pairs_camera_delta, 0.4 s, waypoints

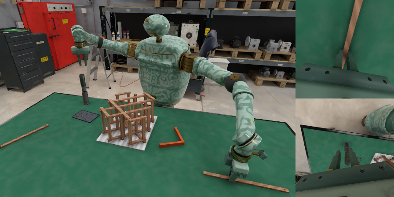R -457 -243 1205, -2 89 46, 99 -5 14, 25. L 348 328 708, -2 88 47, -25 45 -86, 13. Base. Camera 628, 2 -88 -47

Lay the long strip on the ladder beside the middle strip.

R: position x=+0 y=+0 z=+0 | L: position x=+1 y=-17 z=-11 grip=-13
